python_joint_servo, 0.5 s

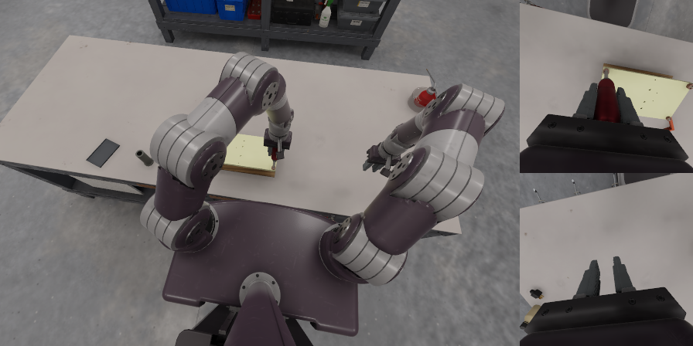R joints 27 43 35 79 0 23 -27, 426 -370 214, -1 1 -100, 0 100 1, 27. L joints -26 37 38 81 1 25 25, 418 12 240, -2 0 -100, 0 100 0, 34. Torso joints 897. Base. Camera 1 7 988, 39 6 -92, 16 -99 0
right.servo_j([0.466, 0.747, 0.619, 1.375, 0.007, 0.399, -0.475])
right.gripper.move(0.027)
left.servo_j([-0.455, 0.644, 0.655, 1.416, 0.018, 0.439, 0.434])
left.gripper.move(0.034)
torso.move(0.897)
base.move(0.000, 0.000, 0.000)

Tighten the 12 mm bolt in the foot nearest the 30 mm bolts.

right.servo_j([0.465, 0.747, 0.619, 1.374, 0.006, 0.400, -0.474])
left.servo_j([-0.455, 0.654, 0.657, 1.410, 0.018, 0.433, 0.434])
left.gripper.move(0.024)
